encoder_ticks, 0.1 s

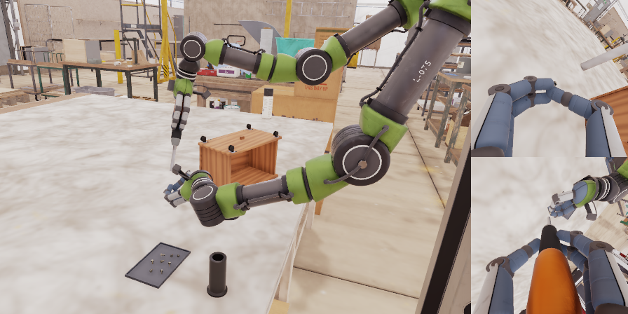R joints -19 48 55 -9 -86 -105, 723 52 290, -7 50 -86, -60 67 44, 19, tips 0 -19 144, 12 19 146, -12 15 146. L joints 7 15 53 100 -66 15, 696 135 126, 84 -36 -41, -14 -86 48, 0, tips 0 4 129, 12 -3 131, -12 -4 131. Torso joints 715. Base. Camera 247 913 565, 30 -89 -35, -94 -33 4
1835,2594,2679,1950,1072,856,19,0,-19,144,12,19,146,-12,15,146,2131,2220,2657,3187,1302,2224,0,0,4,129,12,-3,131,-12,-4,131,715,0,0,2048

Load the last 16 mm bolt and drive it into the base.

1836,2596,2680,1950,1069,855,4,0,-1,137,12,4,140,-12,1,141,2131,2219,2657,3187,1302,2223,0,0,3,128,12,-2,130,-12,-1,130,715,0,0,2048
